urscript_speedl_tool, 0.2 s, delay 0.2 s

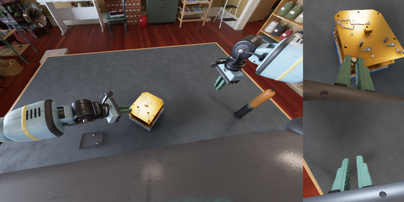R 349 420 389, 0 100 0, -12 0 99, 14. L -121 488 290, 65 63 42, 54 0 -84, 11. Camera 593, 0 82 57, 100 0 0

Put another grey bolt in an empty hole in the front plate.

speedl(in_tool([0.000, 0.000, 0.000, 0.00, 0.00, 0.00]), a=5) # right
rq_move(223) # right
speedl(in_tool([0.000, 0.000, 0.000, 0.00, 0.00, 0.00]), a=5) # left
rq_move(196) # left
